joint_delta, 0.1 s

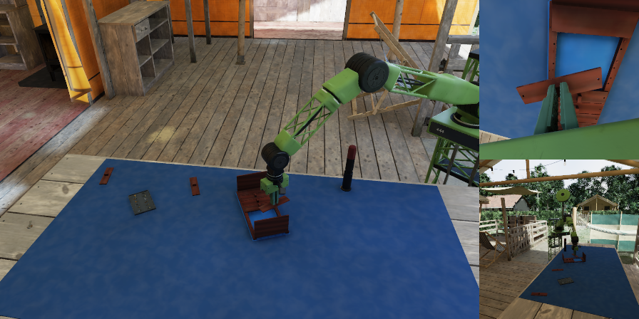R joints 16 66 67 1 47 78, 1037 -276 58, 0 1 -100, 100 -8 0, 7. Torso joints 727. Base. Camera 1842 623 1097, -48 -68 -56, -80 59 -3

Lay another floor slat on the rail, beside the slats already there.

R506532430499535597493 B500500500
